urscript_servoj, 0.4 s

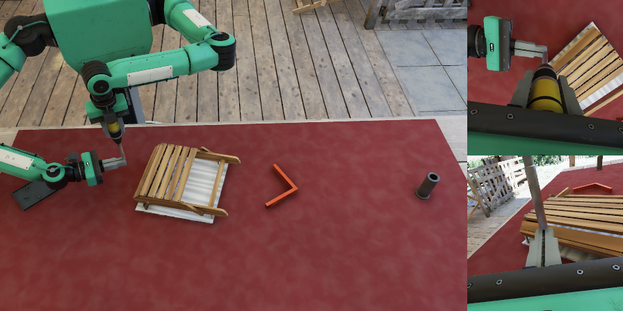R joints 55 56 -82 107 -16 35 -106, 507 -89 113, 3 99 -11, 100 -3 -1, 2. L joints 96 8 -83 94 -83 97 -95, 508 -81 258, -1 0 -100, 3 100 0, 34. Torso joints 574. Base. Camera 1401 -94 1136, -58 27 -77, 41 91 1
servoj([0.9651, 0.9738, -1.4382, 1.8711, -0.2798, 0.6149, -1.8435]) # right
rq_move(251) # right
servoj([1.6788, 0.1403, -1.4491, 1.6469, -1.4491, 1.6958, -1.6510]) # left
rq_move(176) # left
set_torso([0.574])
set_base([0.000, 0.000, 0.0000])

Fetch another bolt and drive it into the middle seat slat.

servoj([0.9604, 0.9736, -1.4304, 1.8715, -0.2721, 0.6197, -1.8502]) # right
rq_move(255) # right
servoj([1.6738, 0.1412, -1.4544, 1.6502, -1.4551, 1.6915, -1.6501]) # left
rq_move(254) # left
